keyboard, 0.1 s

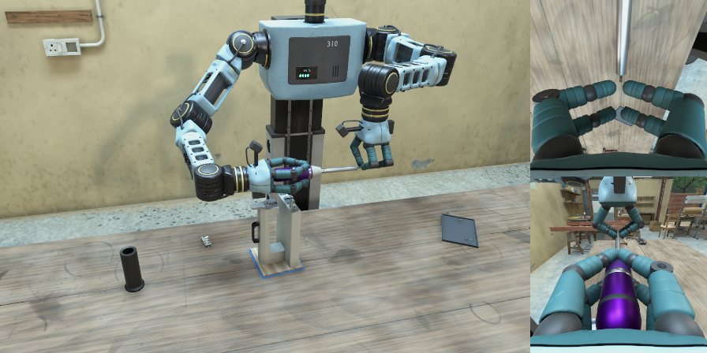R 90 432 849, 98 0 20, 20 0 -98, 0, tips 20 -6 129, 19 5 131, -19 9 129, -19 -10 130. L 254 442 884, 2 100 0, -23 0 97, 6, tips 19 12 109, 19 -10 109, -19 -10 109, -19 10 109. Base. Camera 709, 0 46 89, 100 0 0

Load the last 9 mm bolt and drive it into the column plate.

R> a1 r3 k1 j3
